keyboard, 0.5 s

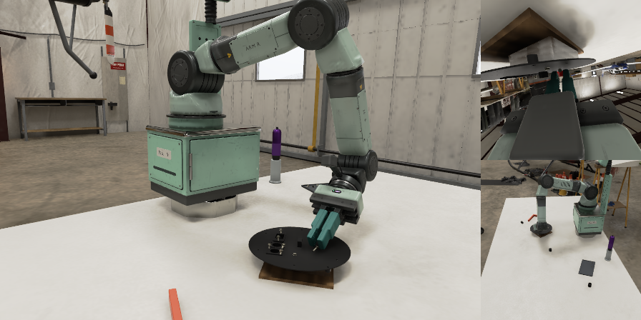R 154 273 632, -52 53 -67, 79 0 -61, 10. Camera 1091, 0 19 98, 100 -2 0

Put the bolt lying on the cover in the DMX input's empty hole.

> f4
